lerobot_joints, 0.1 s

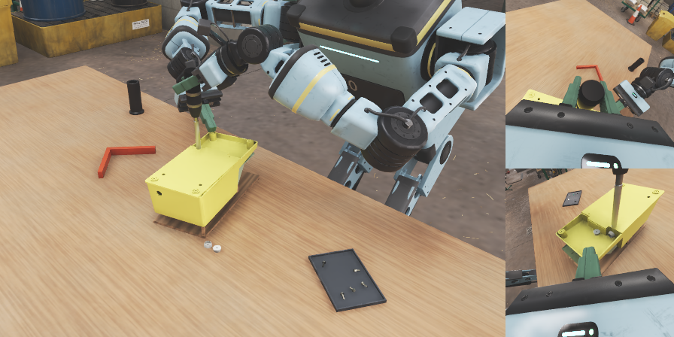R joints 128 77 -111 125 -48 25 121, 454 -192 127, 29 83 -48, 95 -32 2, 0. L joints 108 8 -58 93 -113 61 16, 555 -154 275, 31 -80 -52, -90 -42 10, 32. Torso joints 334. Base. Camera 1160 668 656, -61 -61 -51, -71 70 0
{"right_j1.pos": 127.5, "right_j2.pos": 76.8, "right_j3.pos": -111.4, "right_j4.pos": 124.9, "right_j5.pos": -48.3, "right_j6.pos": 25.4, "right_j7.pos": 121.2, "right_grip.pos": 0, "left_j1.pos": 107.6, "left_j2.pos": 7.6, "left_j3.pos": -58.4, "left_j4.pos": 92.8, "left_j5.pos": -113.4, "left_j6.pos": 60.9, "left_j7.pos": 15.6, "left_grip.pos": 29, "t1.pos": 333.9, "forward.pos": 0.0, "left.pos": 0.0, "turn_left.pos": 0.0}

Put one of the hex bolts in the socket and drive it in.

{"right_j1.pos": 127.4, "right_j2.pos": 75.8, "right_j3.pos": -112.8, "right_j4.pos": 124.1, "right_j5.pos": -50.0, "right_j6.pos": 25.6, "right_j7.pos": 122.5, "right_grip.pos": 0, "left_j1.pos": 107.9, "left_j2.pos": 7.3, "left_j3.pos": -59.2, "left_j4.pos": 92.5, "left_j5.pos": -114.1, "left_j6.pos": 61.5, "left_j7.pos": 15.4, "left_grip.pos": 1, "t1.pos": 333.3, "forward.pos": -0.1, "left.pos": 0.0, "turn_left.pos": 0.0}
